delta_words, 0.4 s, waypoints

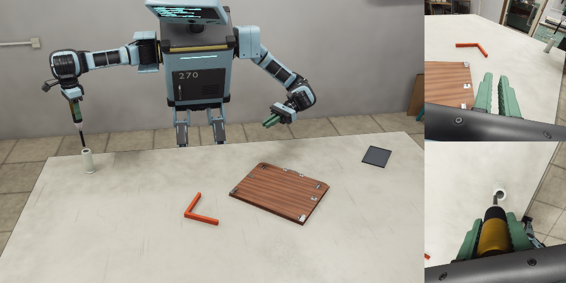R -562 710 1398, 0 100 -1, -59 1 81, 35. L 204 810 1457, -79 23 -57, -59 0 81, 11. Base. Camera 995, -2 52 85, 100 3 0

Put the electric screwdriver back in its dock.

R left 2 down 18 away 9 close 10 L right 0 tipaway 0 B500500500
